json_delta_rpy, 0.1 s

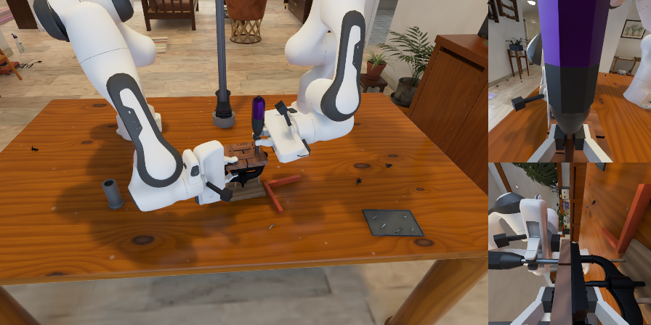R 477 23 133, -40 91 0, 0 0 -100, 34. L 440 96 205, 17 -98 -7, -98 -17 10, 11. Camera 1118 3 669, -78 6 -63, 7 100 1

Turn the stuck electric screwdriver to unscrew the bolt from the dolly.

{"right": {"position": {"x": 0.1, "y": 0.0, "z": 0.0}, "grip": 0.00}, "left": {"position": {"x": 0.2, "y": 0.2, "z": -0.2}, "rotation": {"roll": 0.1, "pitch": 0.0, "yaw": 3.8}, "grip": 0.00}}
